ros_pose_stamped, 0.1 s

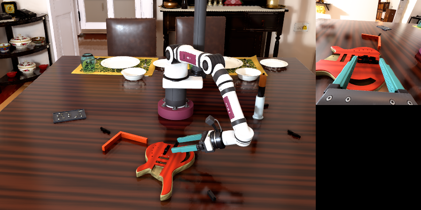R 384 12 815, -27 -90 -34, -96 28 1, 63. Camera 1430 4 1467, -90 -6 -42, -6 100 -1
pose: {position: {x: 0.3844, y: 0.0121, z: 0.8148}, orientation: {x: 0.493, y: -0.655, z: 0.339, w: 0.462}}
gripper: {position: 0.0626}

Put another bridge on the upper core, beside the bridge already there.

pose: {position: {x: 0.3848, y: 0.0121, z: 0.8127}, orientation: {x: 0.493, y: -0.656, z: 0.339, w: 0.460}}
gripper: {position: 0.0527}
